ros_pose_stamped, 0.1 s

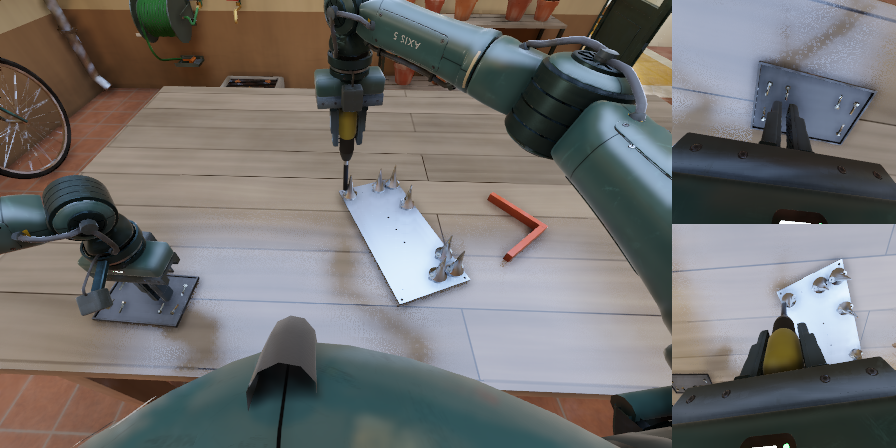R 600 -95 169, 2 0 -100, 0 -100 0, 35. L 389 257 28, 1 0 -100, 20 98 0, 8. Base. Camera 107 -10 484, 66 -8 -75, -13 -99 0
right_pose: {position: {x: 0.6001, y: -0.0952, z: 0.1690}, orientation: {x: 1.000, y: -0.002, z: 0.009, w: 0.000}}
right_gripper: {position: 0.0346}
left_pose: {position: {x: 0.3890, y: 0.2569, z: 0.0277}, orientation: {x: 0.102, y: 0.995, z: 0.000, w: 0.003}}
left_gripper: {position: 0.0081}
base: {forward: 0.0000, left: 0.0000, turn_left: 0.000}

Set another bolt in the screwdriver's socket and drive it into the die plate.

right_pose: {position: {x: 0.5997, y: -0.0951, z: 0.1645}, orientation: {x: 1.000, y: -0.002, z: 0.008, w: 0.001}}
right_gripper: {position: 0.0008}
left_gripper: {position: 0.0090}
base: {forward: 0.0000, left: -0.0001, turn_left: 0.000}
